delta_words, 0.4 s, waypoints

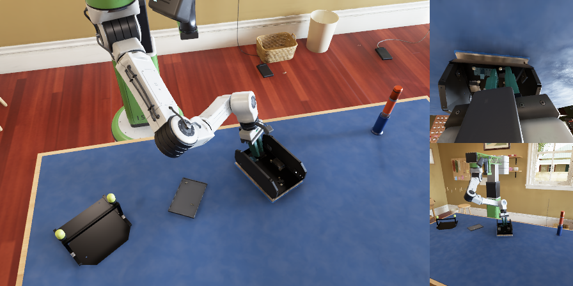R 164 1023 852, 28 94 -20, 56 0 83, 19. Base. Camera 1819, 0 75 66, 100 0 0

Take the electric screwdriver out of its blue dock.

R right 1 up 6 close 10
